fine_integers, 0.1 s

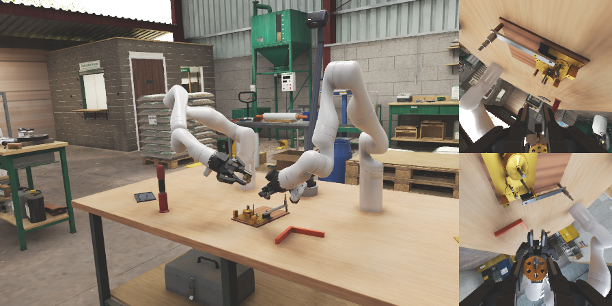R 484 -18 953, -26 85 -46, -88 -1 48, 35. L 449 57 900, -27 -84 -48, 88 -1 -47, 20. Camera 1568 829 1297, -75 -63 -18, -64 77 -5
48440,-1779,95271,-14561,19265,13831,3541,44938,5702,89964,14883,19296,-13651,2038

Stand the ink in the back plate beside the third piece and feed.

48339,-1624,95304,-14336,19447,14002,0,44313,3477,88782,14347,19402,-14047,2038
